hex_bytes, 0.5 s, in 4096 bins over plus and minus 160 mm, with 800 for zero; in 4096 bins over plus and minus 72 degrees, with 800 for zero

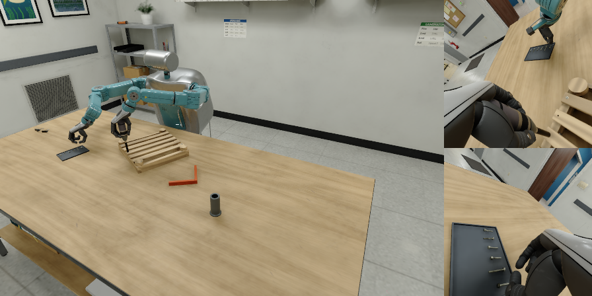R -855 735 1388, -7 99 -16, -100 -6 1, 0, tips 18 36 106, 18 58 108, 6 44 74. L -514 603 1238, 10 100 0, 96 -9 27, 25, tips 20 -27 123, 23 -68 124, 5 -67 124. Base. Camera 761, -1 49 87, 100 2 0

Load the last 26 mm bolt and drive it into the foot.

800800800800800800FDD8008008008008008008008008007F88077D87FC8047E3E67800800800800800800800800800800800800
